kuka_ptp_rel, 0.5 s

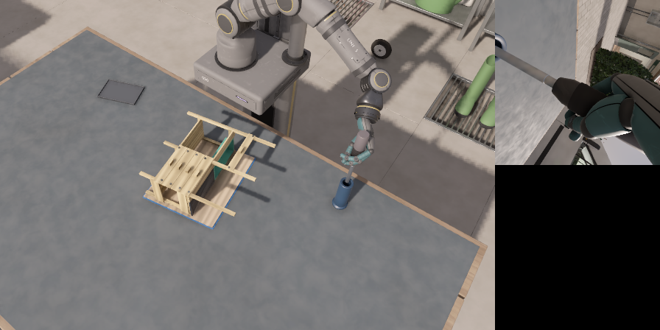R joints -86 45 -2 75 -71 56 32, 273 528 241, 78 -35 -52, 33 94 -14, 0, tips 13 40 103, 19 46 103, 4 28 97. Torso joints 571. Base. Camera 972 724 1138, -48 -35 -81, -60 80 1

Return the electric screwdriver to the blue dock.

PTP_REL {A1 -1.07, A2 8.25, A3 -1.90, A4 -0.59, A5 -3.69, A6 -3.06, A7 8.73}
GRIP(0.1)
